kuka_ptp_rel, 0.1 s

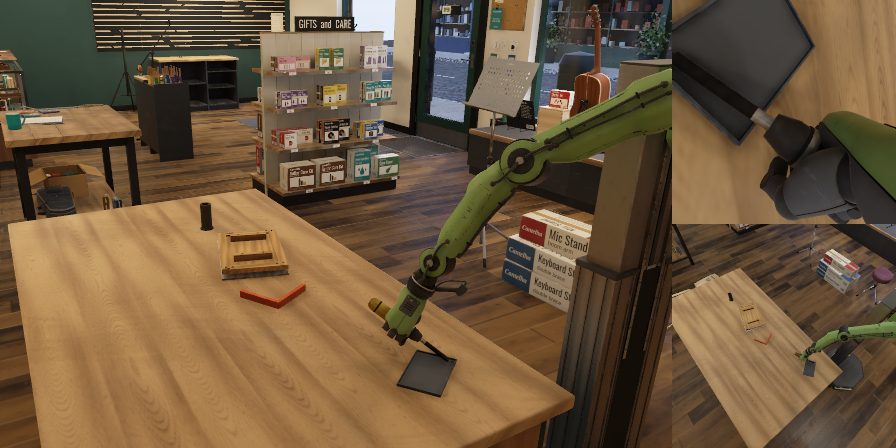R joints -59 32 38 2 74, -328 -535 24, -60 11 -79, 40 -82 -41, 0, tips 35 65 102, 20 39 66, 5 38 66, -9 36 60. Torso joints 852. Base. Camera 658 -1275 750, -81 47 -34, 50 87 1

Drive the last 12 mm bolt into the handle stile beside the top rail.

PTP_REL {A1 -0.61, A2 0.17, A3 1.31, A4 -0.83, A5 0.33}
